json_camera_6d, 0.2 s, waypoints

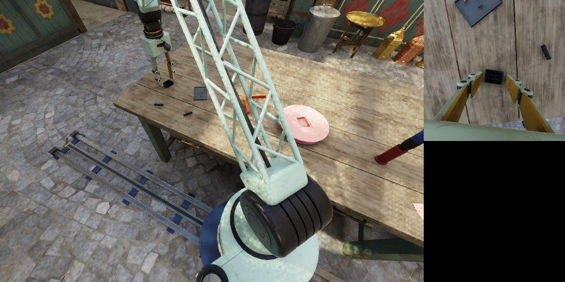R -274 -375 996, 1 56 83, -66 62 -42, 74. Base. Camera 664, 0 -56 -83
{"arm": {"position": [-0.274, -0.375, 0.996], "rotation": [0.749, 0.545, -0.377, -0.663, 0.622, -0.418], "gripper": 0.074}, "base": [0.000, 0.000, 0.000]}

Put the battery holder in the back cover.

{"arm": {"position": [-0.272, -0.371, 1.006], "rotation": [0.749, 0.543, -0.379, -0.662, 0.623, -0.417], "gripper": 0.071}, "base": [0.000, 0.000, 0.001]}
